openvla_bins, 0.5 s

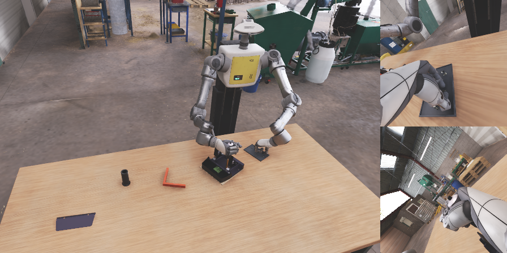R 291 110 1404, 99 -4 9, 10 56 -82, 0, tips 22 61 116, 21 38 76, 6 37 76, -10 33 70. L 485 179 1710, 1 76 65, 88 31 -37, 4, tips 17 -36 122, 19 -66 123, 7 -47 80, -11 -43 72. Base. Camera 1892, 4 -81 -58

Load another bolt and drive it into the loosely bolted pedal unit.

128 128 128 128 128 128 0 128 128 128 129 127 128 127 128 128 128 128 128 128 128 127 128 128 128 0 128 120 126 129 135 126 128 128 123 128 128 124 128 128 128
